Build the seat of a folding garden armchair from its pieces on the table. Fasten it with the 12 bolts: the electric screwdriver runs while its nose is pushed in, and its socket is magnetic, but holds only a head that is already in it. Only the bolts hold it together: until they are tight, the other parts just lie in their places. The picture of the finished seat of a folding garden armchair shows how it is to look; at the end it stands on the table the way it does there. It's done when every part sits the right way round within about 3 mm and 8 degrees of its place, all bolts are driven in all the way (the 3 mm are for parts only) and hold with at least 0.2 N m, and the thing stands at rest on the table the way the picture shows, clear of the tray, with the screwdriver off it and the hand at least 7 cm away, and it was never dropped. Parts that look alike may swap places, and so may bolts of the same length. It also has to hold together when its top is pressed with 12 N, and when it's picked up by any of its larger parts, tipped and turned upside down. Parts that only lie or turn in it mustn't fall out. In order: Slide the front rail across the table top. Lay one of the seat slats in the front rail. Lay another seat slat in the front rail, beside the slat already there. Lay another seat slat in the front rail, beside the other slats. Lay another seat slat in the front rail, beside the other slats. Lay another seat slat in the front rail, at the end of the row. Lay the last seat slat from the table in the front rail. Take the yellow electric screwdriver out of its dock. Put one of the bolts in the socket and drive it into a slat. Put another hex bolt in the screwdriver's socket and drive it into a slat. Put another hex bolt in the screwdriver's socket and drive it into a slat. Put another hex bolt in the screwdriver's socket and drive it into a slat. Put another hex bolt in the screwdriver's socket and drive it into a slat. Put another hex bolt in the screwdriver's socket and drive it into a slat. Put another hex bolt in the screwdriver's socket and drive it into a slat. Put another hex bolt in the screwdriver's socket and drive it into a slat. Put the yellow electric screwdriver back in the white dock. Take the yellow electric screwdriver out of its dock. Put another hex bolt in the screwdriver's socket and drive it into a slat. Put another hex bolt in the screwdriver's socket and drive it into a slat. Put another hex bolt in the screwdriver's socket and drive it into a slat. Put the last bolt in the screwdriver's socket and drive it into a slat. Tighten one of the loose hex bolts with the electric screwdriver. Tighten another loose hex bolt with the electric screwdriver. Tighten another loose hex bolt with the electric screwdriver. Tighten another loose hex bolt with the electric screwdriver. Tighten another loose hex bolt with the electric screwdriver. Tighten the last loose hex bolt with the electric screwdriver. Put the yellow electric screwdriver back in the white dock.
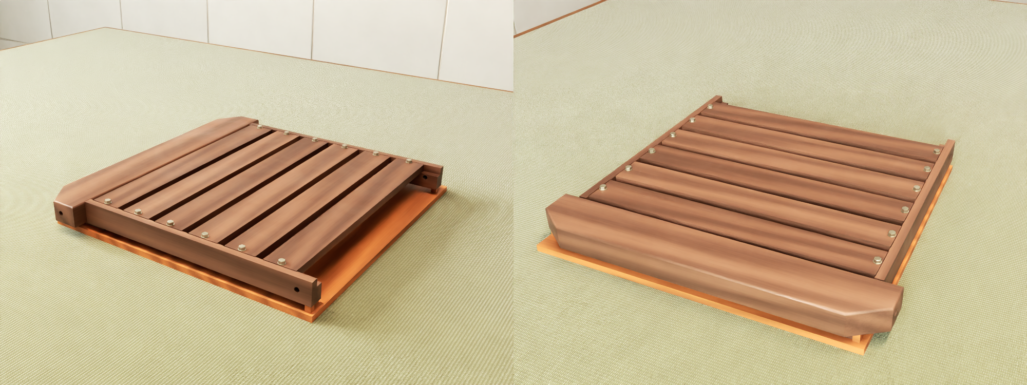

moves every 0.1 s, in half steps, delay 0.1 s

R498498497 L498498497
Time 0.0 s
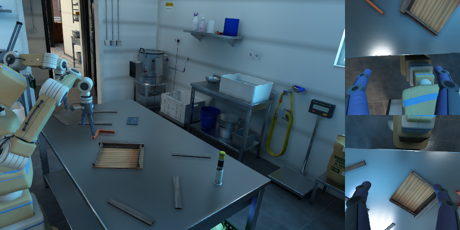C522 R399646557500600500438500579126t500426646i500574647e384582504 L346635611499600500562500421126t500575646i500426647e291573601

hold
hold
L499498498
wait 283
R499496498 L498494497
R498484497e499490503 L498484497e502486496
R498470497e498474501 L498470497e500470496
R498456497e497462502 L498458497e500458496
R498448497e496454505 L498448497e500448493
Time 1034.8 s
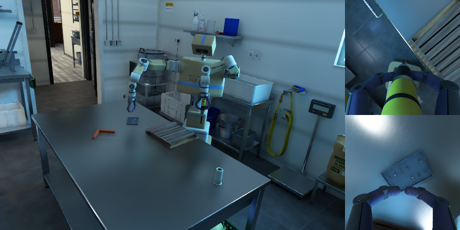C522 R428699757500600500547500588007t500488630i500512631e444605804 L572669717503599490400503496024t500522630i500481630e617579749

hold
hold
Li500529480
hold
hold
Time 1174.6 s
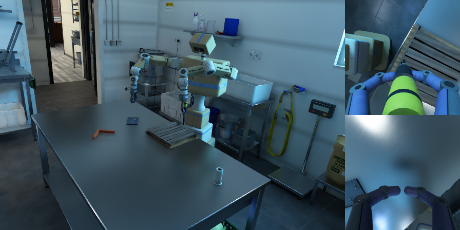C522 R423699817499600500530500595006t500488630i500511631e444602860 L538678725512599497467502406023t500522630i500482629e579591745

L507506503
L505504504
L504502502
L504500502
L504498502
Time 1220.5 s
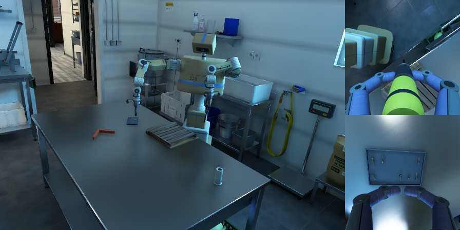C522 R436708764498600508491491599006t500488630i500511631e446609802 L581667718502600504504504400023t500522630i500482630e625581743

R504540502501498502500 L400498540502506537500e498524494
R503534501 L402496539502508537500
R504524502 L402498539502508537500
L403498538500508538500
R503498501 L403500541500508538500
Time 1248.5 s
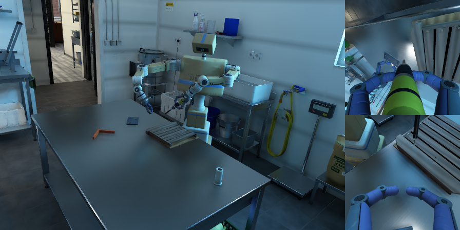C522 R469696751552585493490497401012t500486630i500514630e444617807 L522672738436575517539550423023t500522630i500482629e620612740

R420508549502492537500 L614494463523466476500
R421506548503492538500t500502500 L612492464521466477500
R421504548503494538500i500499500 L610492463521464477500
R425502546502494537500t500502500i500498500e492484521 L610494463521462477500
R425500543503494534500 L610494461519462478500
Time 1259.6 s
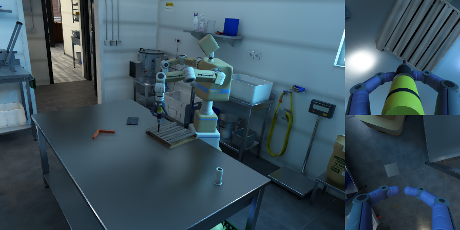C522 R489699922500600499407500464006t500488630i500511631e537610934 L489676681501599514597503476023t500522630i500482629e538597696

hold
hold
L506498501
hold
hold
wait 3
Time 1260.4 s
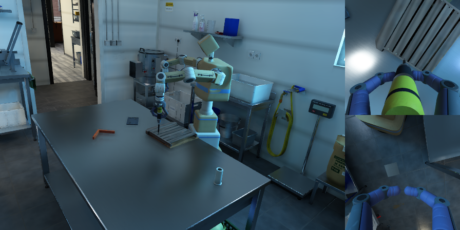C522 R489699922500600499407500464006t500488630i500511631e537610934 L489676681501599514597503476023t500522630i500482629e538597696

hold
hold
hold
hold
hold
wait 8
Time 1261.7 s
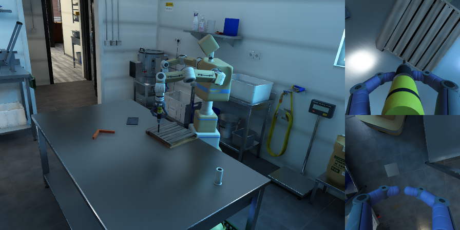C522 R489699922500600499407500464006t500488630i500511631e537610934 L489676681501599514597503476023t500522630i500482629e538597696

hold
hold
hold
hold
hold
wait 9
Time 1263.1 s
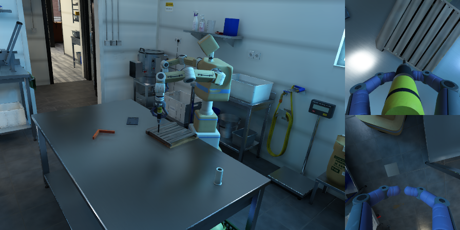C522 R489699922500600499407500464006t500488630i500511631e537610934 L489676681501599514597503476023t500522630i500482629e538597696

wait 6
L507500503
L508504505
L509508504
L508508505
L507504503
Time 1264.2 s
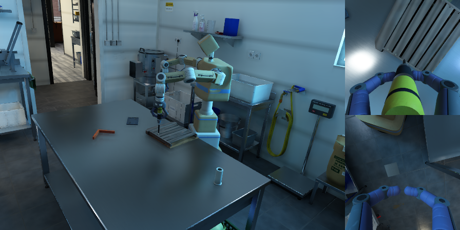C522 R489699922500600499407500464006t500488630i500511631e537610934 L489678681501599514597503476023t500522630i500482629e538598695

L506502501
L506502501
L506502501
L507500503
hold
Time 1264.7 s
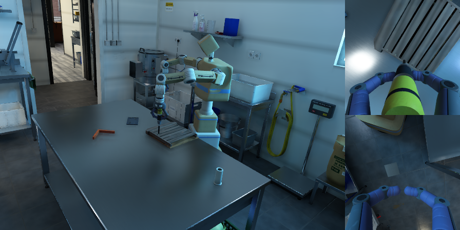C522 R489699922500600499407500464006t500488630i500511631e537610934 L489680682501599514597503476023t500522630i500482629e538599695

L506496501
L504496500
hold
L507498500
L507498503
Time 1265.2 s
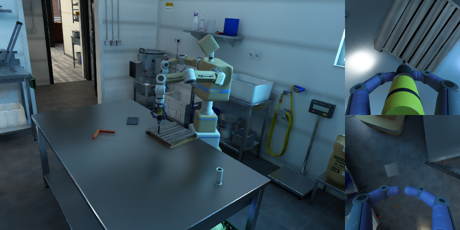C522 R489699922500600499407500464006t500488630i500511631e537610934 L489680682501599514597503476023t500522630i500482629e538599695

L505496504
L503496505
L503496501
L505498497
L508498497
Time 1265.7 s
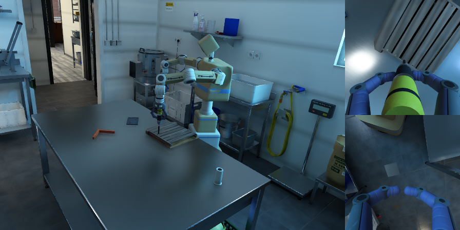C522 R489699922500600499407500464006t500488630i500511631e537610934 L489680682501599514597503476023t500522630i500482629e538599695

L508496502
L508496505
hold
L506498501
hold
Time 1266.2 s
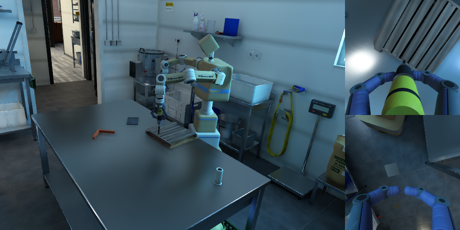C522 R489699922500600499407500464006t500488630i500511631e537610934 L489680682500599514597503476023t500522630i500482629e539599695

hold
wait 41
L506498501
L506500501
L506502501
L504500502
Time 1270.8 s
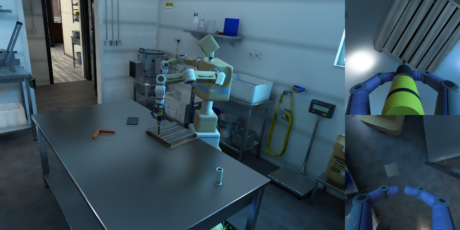C522 R489699922500600499407500464006t500488630i500511631e537610934 L489681682501599514597503476023t500522630i500482629e538599695

L504498502
L505498504
hold
hold
L506498501
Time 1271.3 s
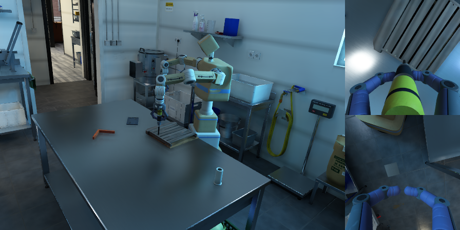C522 R489699922500600499407500464006t500488630i500511631e537610934 L489682682501599514597503476023t500522630i500482629e538600695

hold
L506500501
L506498501
L505496504
L503496505
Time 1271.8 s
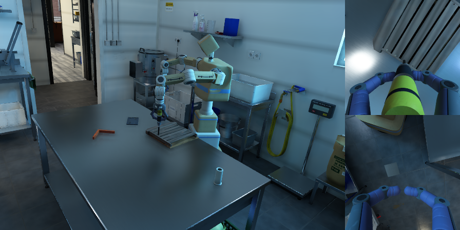C522 R489699922500600499407500464006t500488630i500511631e537610934 L489682682500599514597503476023t500522630i500482629e538600695

hold
hold
L506496498
L508496497
hold
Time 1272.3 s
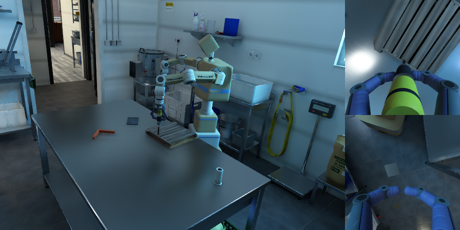C522 R489699922500600499407500464006t500488630i500511631e537610934 L489682682500599514597503476023t500522630i500482629e538600696

L507498500
L507498500
L507496500
hold
L506496501
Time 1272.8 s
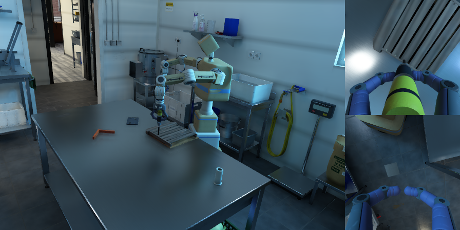C522 R489699922500600499407500464006t500488630i500511631e537610934 L489682682500599514597503476023t500522630i500482629e538600695

L504498502
L505498504
hold
hold
hold
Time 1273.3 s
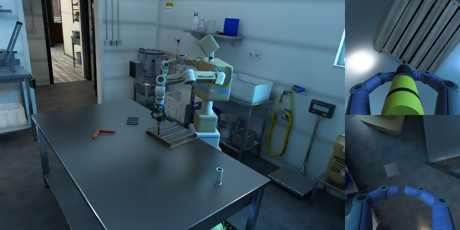C522 R489699922500600499407500464006t500488630i500511631e537610934 L489682682501599514597503476023t500522630i500482629e538600695

hold
hold
hold
hold
hold
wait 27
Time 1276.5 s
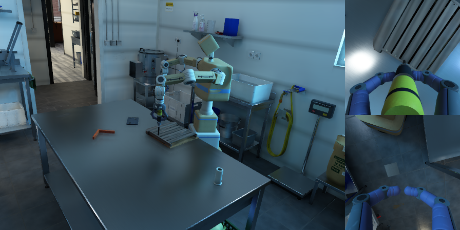C522 R489699922500600499407500464006t500488630i500511631e537610934 L489682682501599514597503476023t500522630i500482629e538600695

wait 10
L506496501
L506494501
L506492501
hold
L506496501
hold
L506498501
L506500501
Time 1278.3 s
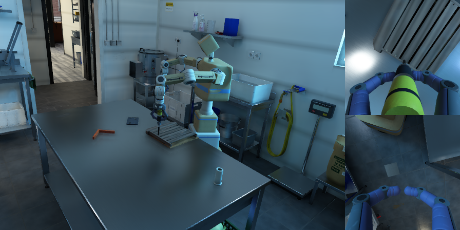C522 R489699922500600499407500464006t500488630i500511631e537610934 L489682682501599514597503476023t500522630i500482629e538600695

L505500504
hold
L505496504
hold
hold
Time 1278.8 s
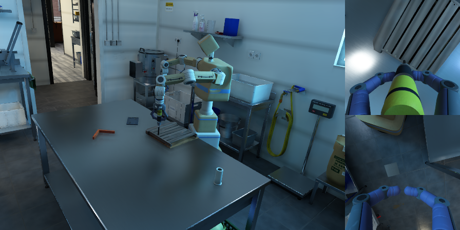C522 R489699922500600499407500464006t500488630i500511631e537610934 L489682683501599514597503476023t500522630i500482630e538600695

hold
L507496500
hold
L508496497
hold
